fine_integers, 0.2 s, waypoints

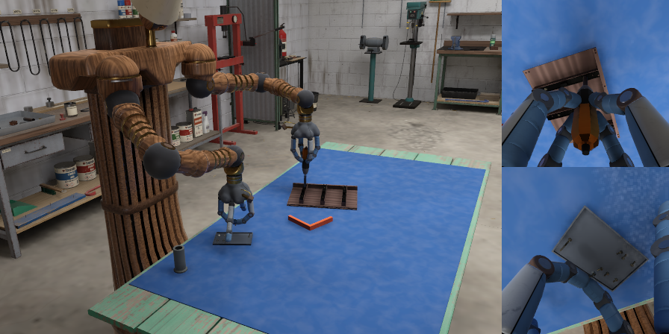R 447 -70 52, 0 0 -100, -95 -31 0, 0, tips 0 -6 161, 131 0 170, 0 8 161, -133 0 168. L 508 457 173, 2 -1 -100, -71 71 -2, 24, tips 0 21 179, 21 -1 178, -2 -23 179, -23 1 179. Base. Camera 1338 -1448 866, -48 81 -33, 87 50 -3
44723,-7002,5231,-25442,18373,14,0,0,-639,16125,13108,-20,16961,32,777,16124,-13323,-18,16815,50795,45703,17294,-11979,28916,-315,2443,0,2055,17919,2064,-115,17770,-228,-2348,17895,-2264,55,17854,0,0,0

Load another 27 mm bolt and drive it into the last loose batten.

44756,-7017,5203,-25439,18380,16,27,0,-574,16012,13555,-20,16637,32,502,15912,-13528,-18,16653,50789,45716,16958,-11907,28957,-379,958,200,-549,16318,-736,285,16070,164,1460,15277,923,-318,15895,4,7,2
